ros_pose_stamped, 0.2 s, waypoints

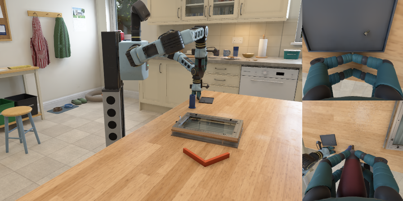R 448 -124 276, 11 23 -97, -36 -90 -26, 8, tips 19 -12 129, 19 12 129, -19 12 129, -19 -12 129. L 472 160 -4, 0 0 -100, -31 -95 0, 0, tips 19 4 108, 19 -5 109, -19 -5 109, -19 5 109. Base. Camera 198 -1501 485, -4 96 -28, 100 3 -1
right_pose: {position: {x: 0.4481, y: -0.1240, z: 0.2764}, orientation: {x: -0.973, y: 0.190, z: -0.030, w: 0.126}}
right_gripper: {position: 0.0079}
right_thumb: {thumb_x: 0.0190, thumb_y: -0.0118, thumb_z: 0.1292}
right_index: {index_x: 0.0186, index_y: 0.0123, index_z: 0.1293}
right_middle: {middle_x: -0.0186, middle_y: 0.0124, middle_z: 0.1291}
right_ring: {ring_x: -0.0186, ring_y: -0.0124, ring_z: 0.1292}
left_pose: {position: {x: 0.4721, y: 0.1603, z: -0.0038}, orientation: {x: 0.988, y: -0.155, z: 0.002, w: 0.000}}
left_gripper: {position: 0.0000}
left_thumb: {thumb_x: 0.0186, thumb_y: 0.0044, thumb_z: 0.1084}
left_index: {index_x: 0.0186, index_y: -0.0053, index_z: 0.1086}
left_middle: {middle_x: -0.0186, middle_y: -0.0050, middle_z: 0.1086}
left_ring: {ring_x: -0.0186, ring_y: 0.0047, ring_z: 0.1086}
base: {forward: 0.0000, left: 0.0000, turn_left: 0.000}

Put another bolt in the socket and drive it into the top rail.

right_pose: {position: {x: 0.4476, y: -0.1238, z: 0.2778}, orientation: {x: -0.973, y: 0.191, z: -0.027, w: 0.126}}
right_gripper: {position: 0.0000}
right_thumb: {thumb_x: 0.0181, thumb_y: -0.0010, thumb_z: 0.1249}
right_index: {index_x: 0.0206, index_y: -0.0077, index_z: 0.1193}
right_middle: {middle_x: -0.0166, middle_y: -0.0066, middle_z: 0.1191}
right_ring: {ring_x: -0.0166, ring_y: 0.0075, ring_z: 0.1192}
left_pose: {position: {x: 0.4679, y: 0.1619, z: 0.0081}, orientation: {x: 0.988, y: -0.155, z: 0.002, w: 0.000}}
left_thumb: {thumb_x: 0.0186, thumb_y: -0.0041, thumb_z: 0.1005}
left_index: {index_x: 0.0186, index_y: 0.0096, index_z: 0.0955}
left_middle: {middle_x: -0.0186, middle_y: 0.0091, middle_z: 0.0960}
left_ring: {ring_x: -0.0186, ring_y: -0.0093, ring_z: 0.0960}
base: {forward: 0.0002, left: 0.0001, turn_left: 0.001}
